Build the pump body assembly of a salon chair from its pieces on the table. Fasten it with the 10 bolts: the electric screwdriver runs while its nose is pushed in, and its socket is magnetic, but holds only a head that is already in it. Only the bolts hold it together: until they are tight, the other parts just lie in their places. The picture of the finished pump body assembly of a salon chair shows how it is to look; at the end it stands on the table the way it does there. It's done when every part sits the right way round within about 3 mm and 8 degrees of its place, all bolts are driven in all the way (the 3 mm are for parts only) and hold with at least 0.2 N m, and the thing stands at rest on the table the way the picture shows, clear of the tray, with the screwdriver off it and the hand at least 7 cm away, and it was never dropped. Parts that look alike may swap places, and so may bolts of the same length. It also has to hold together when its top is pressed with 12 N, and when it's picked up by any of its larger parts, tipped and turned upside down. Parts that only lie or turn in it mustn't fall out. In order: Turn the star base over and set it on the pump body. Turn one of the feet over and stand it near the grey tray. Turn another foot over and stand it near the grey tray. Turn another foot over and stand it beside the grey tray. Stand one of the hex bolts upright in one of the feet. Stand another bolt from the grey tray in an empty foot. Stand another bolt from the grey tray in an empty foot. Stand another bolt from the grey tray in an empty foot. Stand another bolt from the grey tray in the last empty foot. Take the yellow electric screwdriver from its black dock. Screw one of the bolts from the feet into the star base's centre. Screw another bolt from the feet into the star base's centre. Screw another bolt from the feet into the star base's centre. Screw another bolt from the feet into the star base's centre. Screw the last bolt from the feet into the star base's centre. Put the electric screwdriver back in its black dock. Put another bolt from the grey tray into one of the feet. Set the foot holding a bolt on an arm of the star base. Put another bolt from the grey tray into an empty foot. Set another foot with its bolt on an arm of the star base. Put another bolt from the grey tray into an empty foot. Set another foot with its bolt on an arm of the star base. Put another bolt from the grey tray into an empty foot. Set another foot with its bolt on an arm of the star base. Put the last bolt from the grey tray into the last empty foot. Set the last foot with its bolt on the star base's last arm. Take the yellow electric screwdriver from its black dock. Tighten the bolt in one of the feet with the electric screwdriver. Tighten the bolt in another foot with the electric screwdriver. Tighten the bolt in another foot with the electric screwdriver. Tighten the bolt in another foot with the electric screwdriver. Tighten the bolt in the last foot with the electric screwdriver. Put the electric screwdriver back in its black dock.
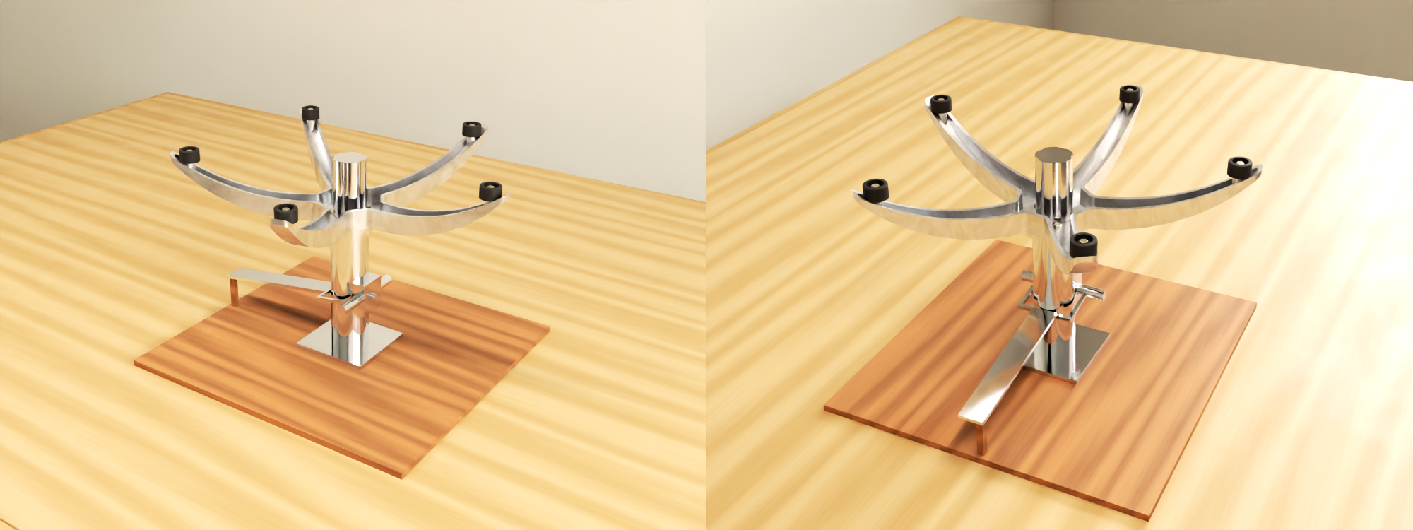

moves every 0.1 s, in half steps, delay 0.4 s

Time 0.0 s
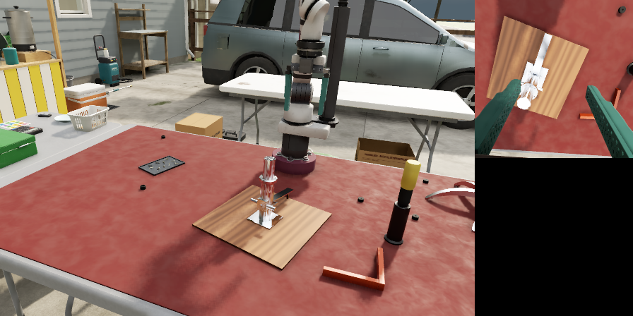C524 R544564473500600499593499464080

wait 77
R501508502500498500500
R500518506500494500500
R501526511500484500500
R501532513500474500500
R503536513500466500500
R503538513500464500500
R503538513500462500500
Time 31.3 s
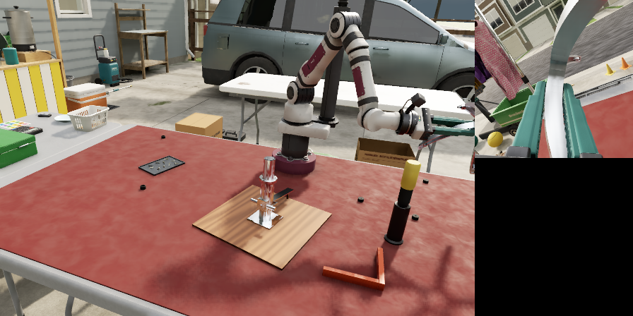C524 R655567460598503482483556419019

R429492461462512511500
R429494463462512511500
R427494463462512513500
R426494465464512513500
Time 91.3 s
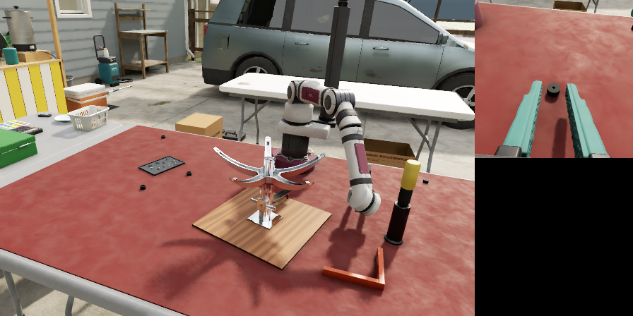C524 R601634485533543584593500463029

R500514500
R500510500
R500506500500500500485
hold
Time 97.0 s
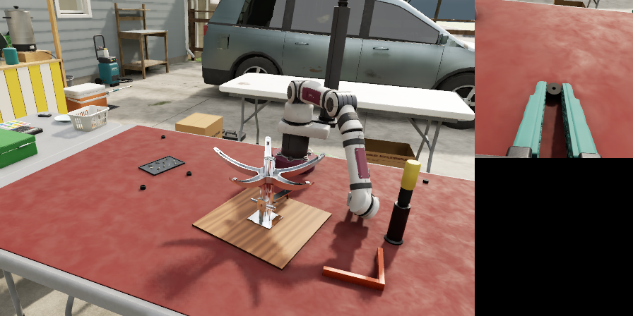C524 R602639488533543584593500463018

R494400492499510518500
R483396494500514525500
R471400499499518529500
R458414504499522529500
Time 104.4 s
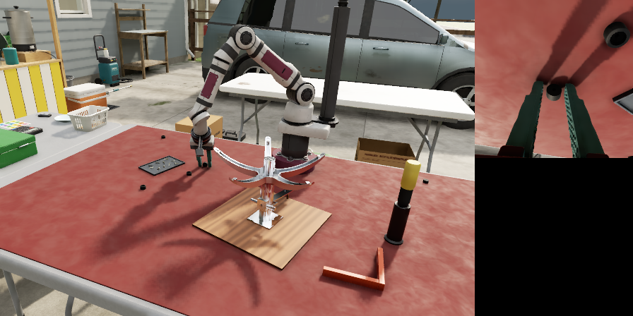C524 R474639545503590544400500508026

R500496502467500502500
R500496502464500503500
R500498502462502503500
R500498502462500503500
R500498502462500503500
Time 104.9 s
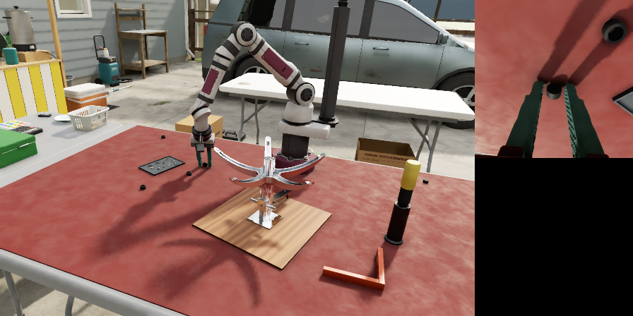C524 R474639545502594535400500508026

R500498502462500503500
R501500502462500503500
R500500502462500503500
R500502500462500503500
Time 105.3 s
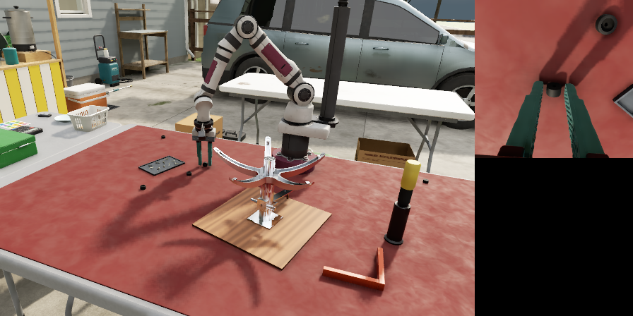C524 R474638546501600509400500509026

R500502500460500504500
R500502500460500504500
R498502501462500503500
R500502502464498503500
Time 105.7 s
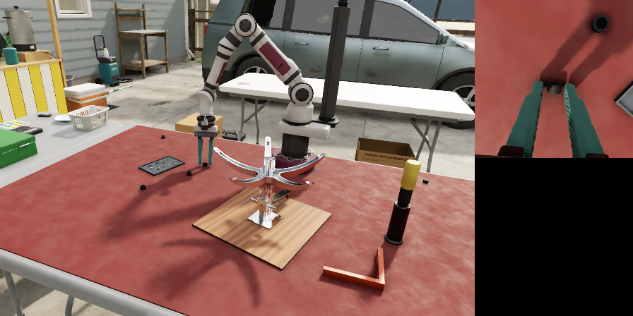C524 R474638546498598482400500509026

R500504500470498503500
R500504500477500502488
R500504500487500501500
hold
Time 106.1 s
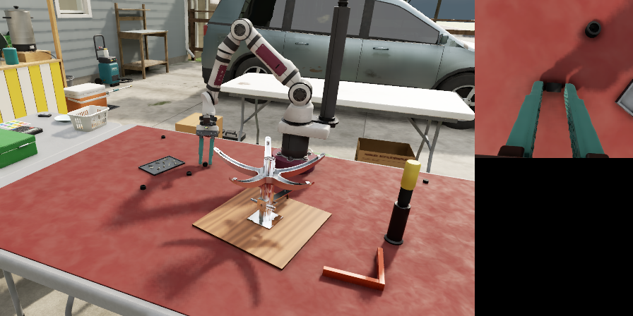C524 R474639546496591459400500510026

hold
hold
R500500500500500500494
hold
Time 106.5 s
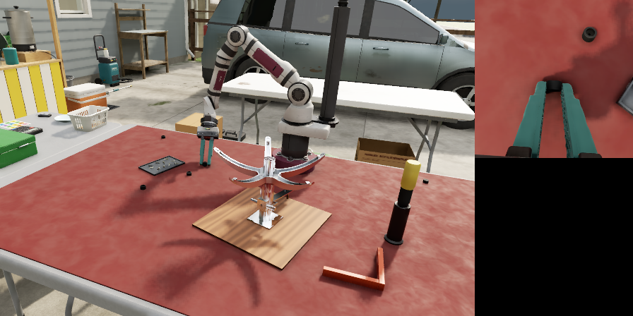C524 R474639546495581442400500509018

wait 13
R500498500506500500500
R502498500513500499500
R502496500521500499500
R500496500528500497500
R500496500534500496500
R500496502536500497500
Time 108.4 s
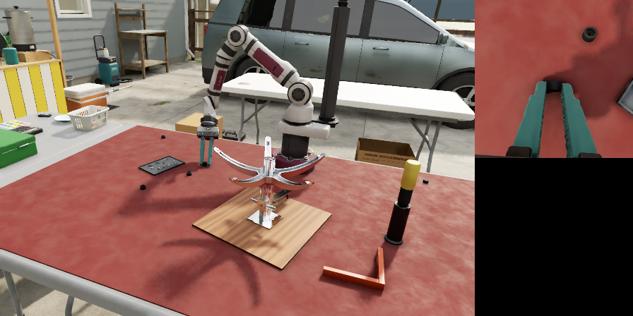C524 R474639546495582443400500509018

R500496502535500499500
R500496500533500498500
R500496500536500497500
R500496500536500497500
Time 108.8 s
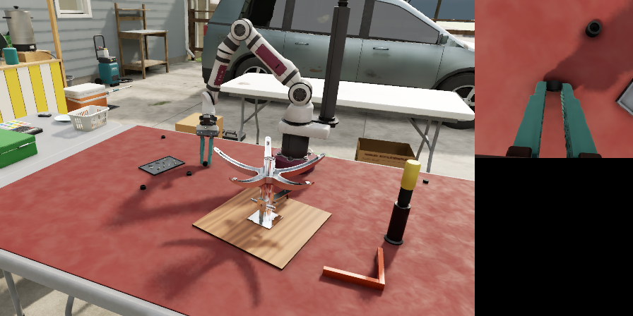C524 R474638546497592461400500509018

R500496500536500497500
R500496500534500496500
R500496502536502497500
R500496502536502497500
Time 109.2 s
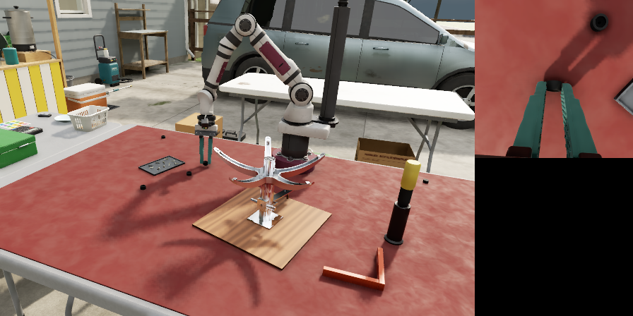C524 R474638547499599486400500508018

R500498502535500499500
R500498502535500499500
R500498500536500497500
R500500500536500497500
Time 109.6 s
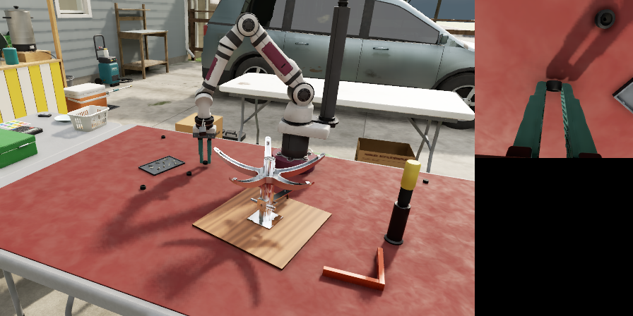C524 R474637547501599511400500509018

R500500500536500497500
R500500500535500499500
R500500500535500499500
R500502500535500499500
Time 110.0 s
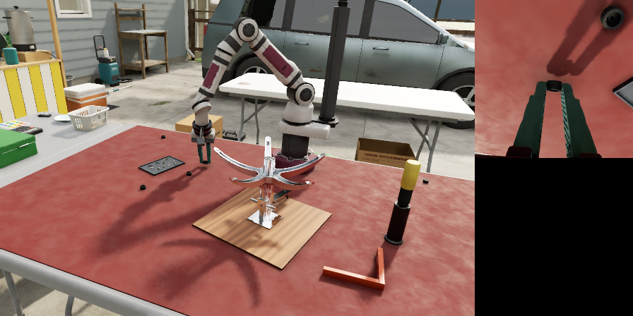C524 R474636547503595532400500508018

R498502500536500497500
R498502500536500497500
R500502500533500498500
R500502500530498497500
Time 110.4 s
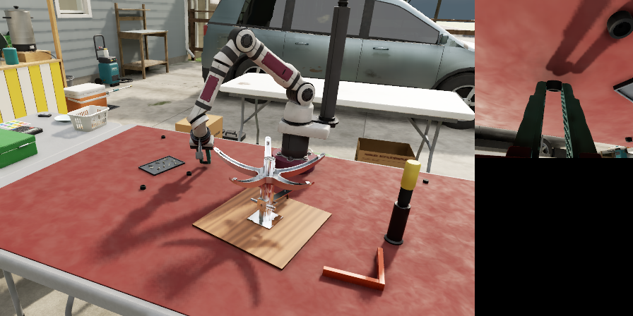C524 R474636547504581558400499509018

R500506498519498499500
R500508500511500499500
R500508500
R500508500
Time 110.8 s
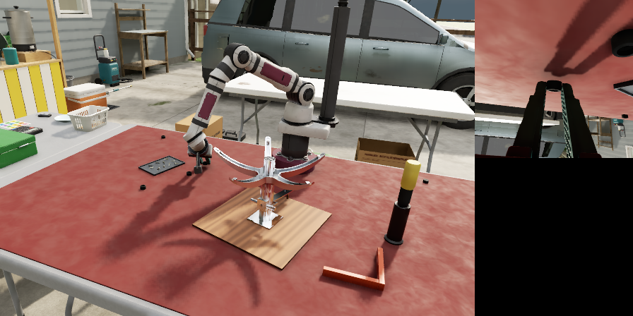C524 R474636547506565576400499509018

hold
hold
hold
hold
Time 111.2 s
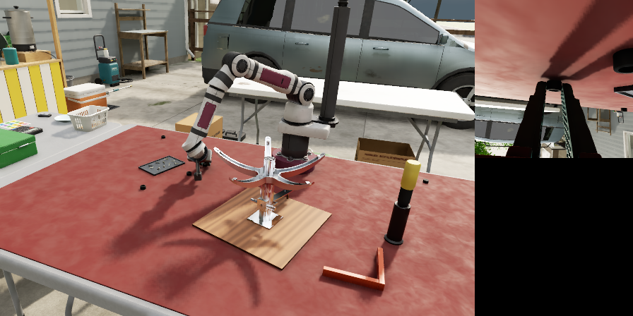C524 R474637547507559581400500508018

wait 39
R500500500500500500515
R500500500500500500508
R500498500
R500496500
R500492500
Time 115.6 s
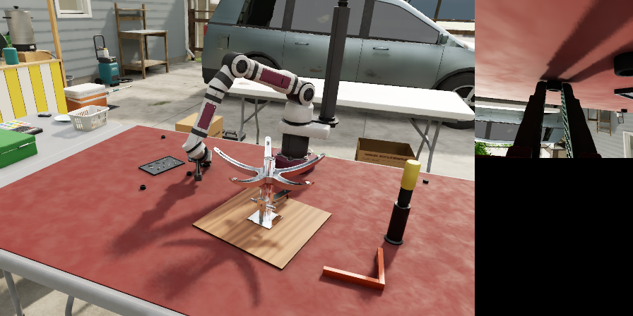C524 R474638547507559580400500508018

R500486500
R500478500502500500503
R503462497
R506440493500498500500
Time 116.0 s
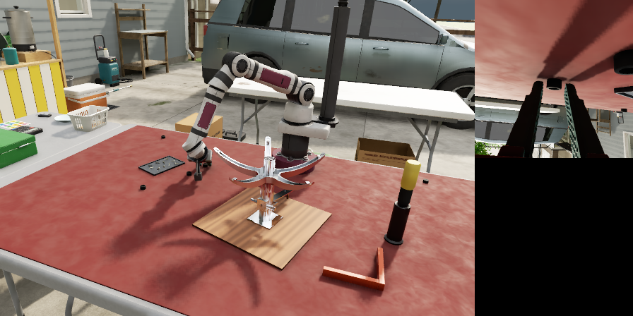C524 R474637547506559580400500508026

R512420486497498495500
R515406481496496491500
R525400475495494486500
R536400470494490482500
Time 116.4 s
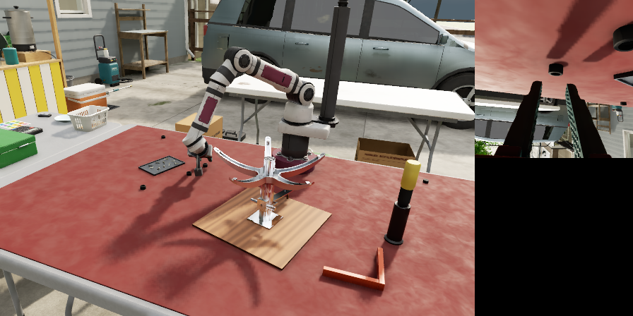C524 R474631546506559581400499508029

R548408465493488478500
R559416461490486473500
R568430461489484470500
R574444459487482468500
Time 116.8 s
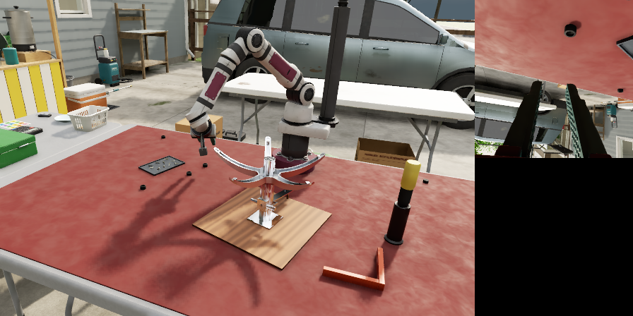C524 R478612542506562578400506503029

R579456458488482466500
R583464459488482466500
R585472459488484466500
R588478460486484466500
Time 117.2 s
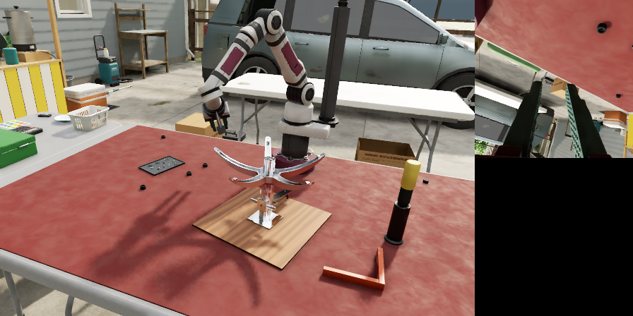C524 R490596534508567574403523490029

R588484460486482466500
R590488461486482466500
R593492459486482466500
R594494462486482466500
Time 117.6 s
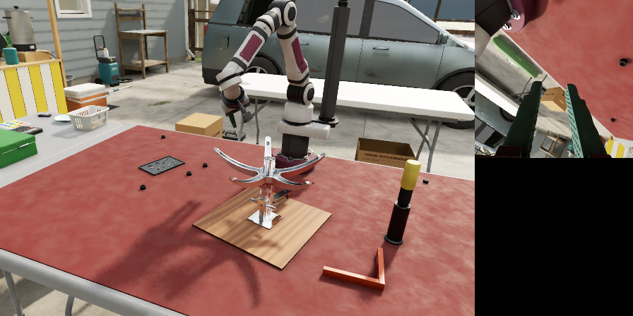C524 R507588526514571569413542474029

R594498464486482466500
R593500466484484465500
R593502468484484465500
R595504468484482467500
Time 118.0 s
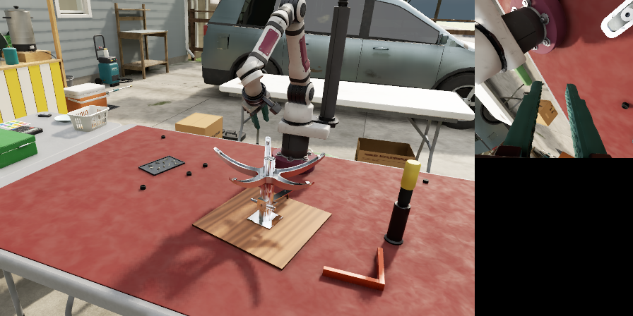C524 R525586518521573565429557458029

R596506471484482467500
R596510473486482466500
R595512476486484466500
R597514477484484465500
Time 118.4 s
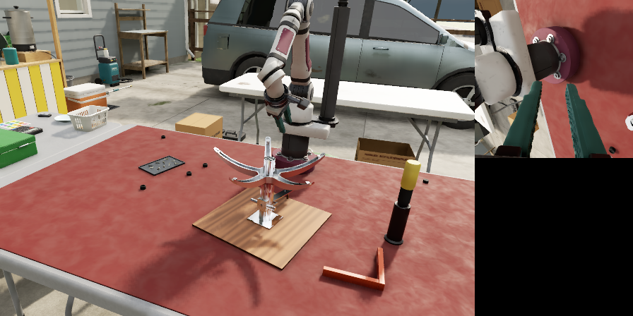C524 R541586512528574561448565445029

R596516481484484465500
R597518483484482465500
R598520488484482465500
R597522492484482467500
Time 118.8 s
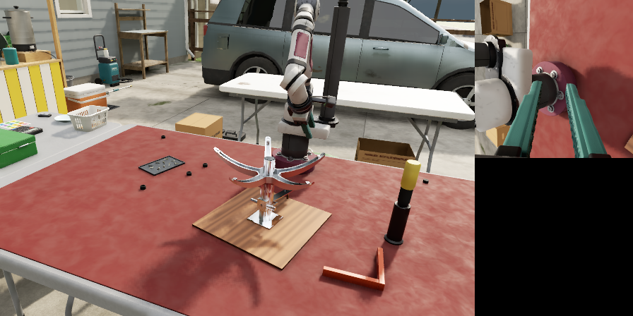C524 R560588507536573558471568433029

R596524495484484467500
R594528497486484466500
R593530501486484466500
R594532503484482467500
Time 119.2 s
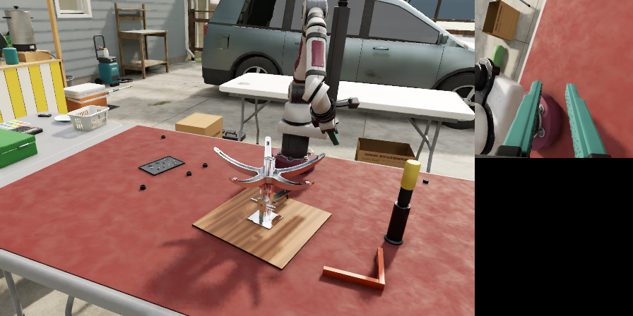C524 R580592504545569557497564424029

R593532507484482467500
R591534508484482467500
R590536512484484465500
R591538515484484465500
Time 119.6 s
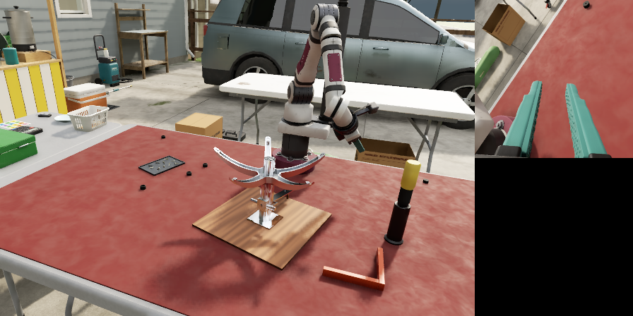C524 R601598503553563557524553419029

R591540517484484467500
R588542518486484467500
R592544521486484467500
R595546524485484469500
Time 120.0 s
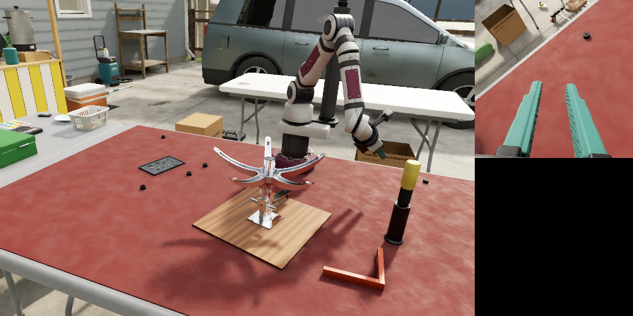C524 R620606506559556558546536419029

R596550526486486474500
R596552528489490479500
R590550527492494483500
R580546524495496488500
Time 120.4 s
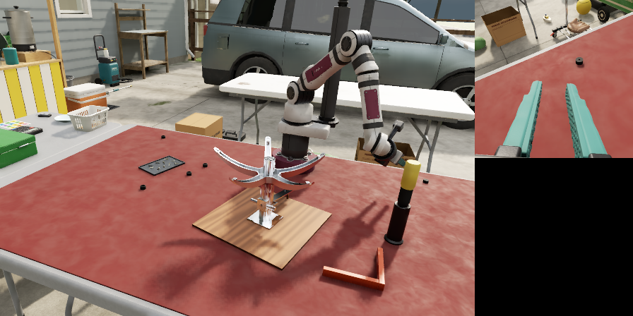C524 R638615510562549561562517423029

R565542521
R549536517497502497500
R532528510
R519524505
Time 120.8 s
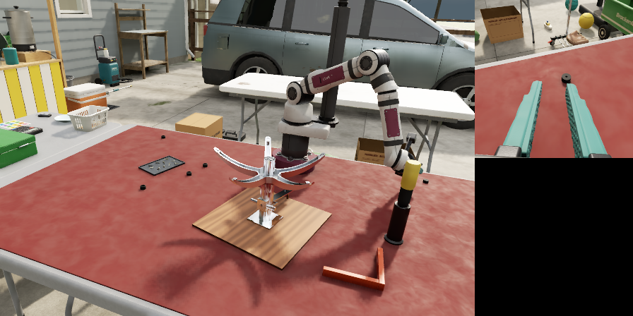C524 R657625516563544564570503428029

R510518501
R504510501
hold
R500500500500500500500
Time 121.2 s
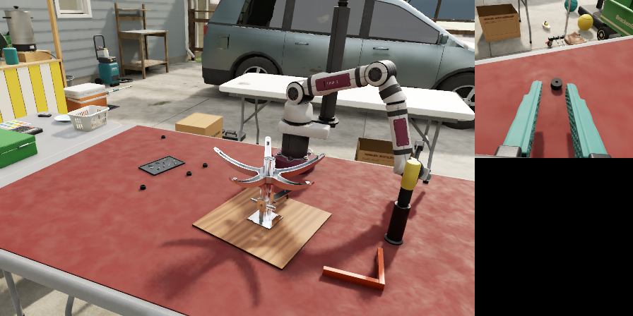C524 R667631519564544563570501429029

hold
hold
hold
hold
hold
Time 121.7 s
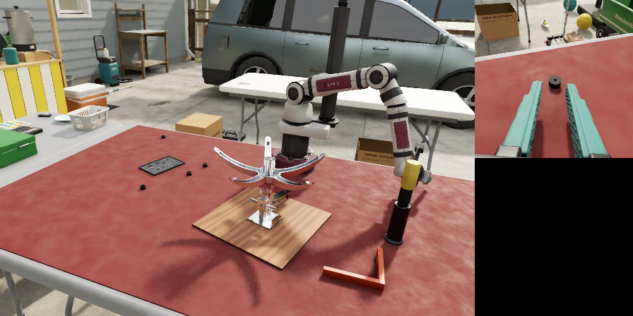C524 R667633519564544563570500428029

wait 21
R502500500
R507502504
R514502512
R522504520
R529506526
R527508523
R518512517
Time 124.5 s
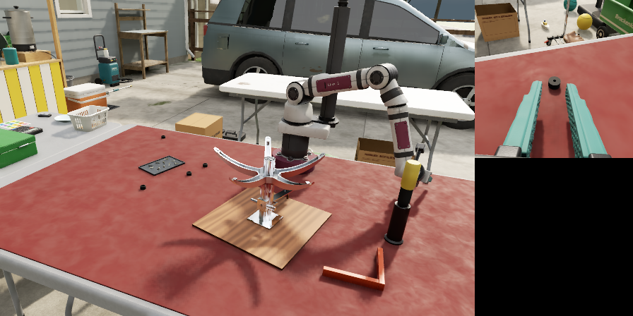C524 R668633519564544563570500428029

R510516509
R503518503
R500516500
R500512500
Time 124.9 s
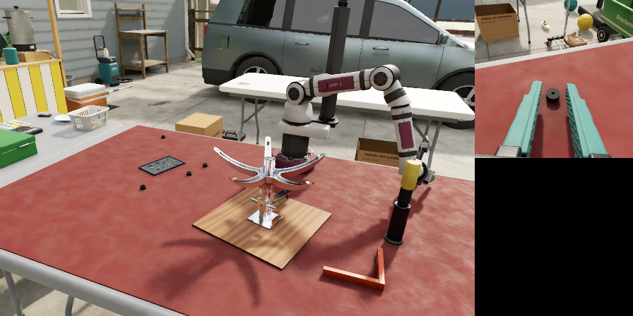C524 R674635524564544563570501429029

R500508500
R500506500500500500485
hold
hold
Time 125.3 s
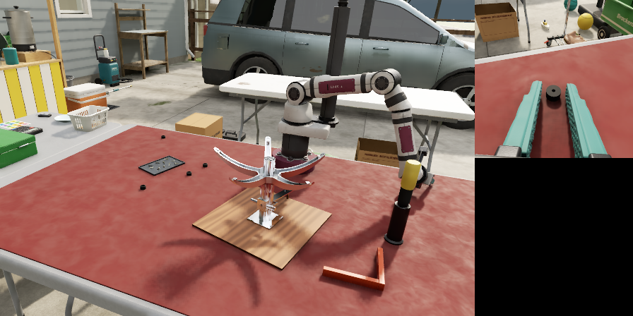C524 R674638525564544563570501428029

hold
hold
hold
R500502502500500500495
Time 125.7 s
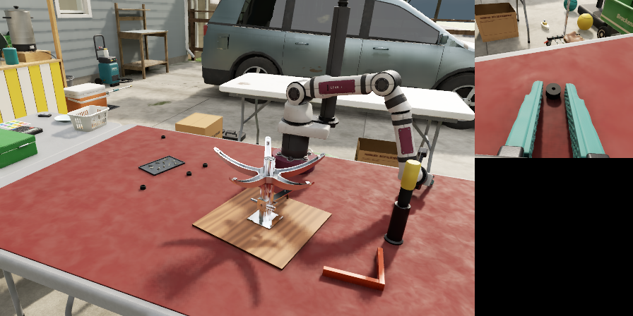C524 R674639525564543563570501428019

hold
hold
hold
hold
hold
